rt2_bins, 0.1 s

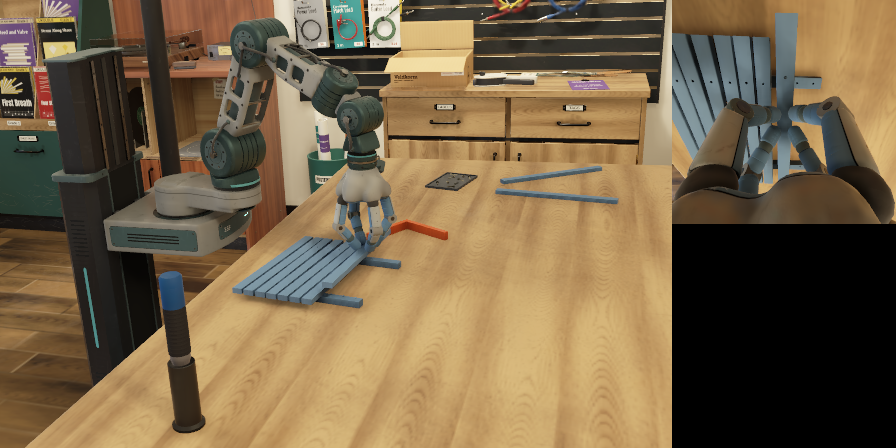R 562 -175 829, 0 0 -100, 63 -78 0, 21, tips 0 -19 156, 21 0 155, 0 21 156, -20 0 156. Base. Camera 994 -1666 1400, -30 90 -32, 95 30 -5

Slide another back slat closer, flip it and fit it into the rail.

0 129 125 126 128 129 127 246 128 128 128 128 128 128 128 128 128 128 128 128 128 128 128
